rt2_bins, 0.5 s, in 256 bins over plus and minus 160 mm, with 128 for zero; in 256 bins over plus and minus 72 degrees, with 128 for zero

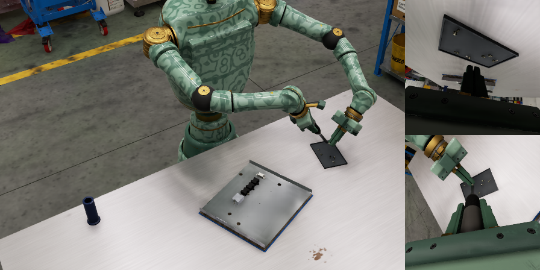R 537 138 191, 1 58 -82, 86 -42 -29, 29. L 540 247 57, 0 -67 -74, 100 -1 0, 2. Base. Camera 1606 -897 1380, -68 36 -64, 51 86 -5

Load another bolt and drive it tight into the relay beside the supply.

0 128 128 128 128 128 128 254 126 122 132 128 128 128 255 128 128 128
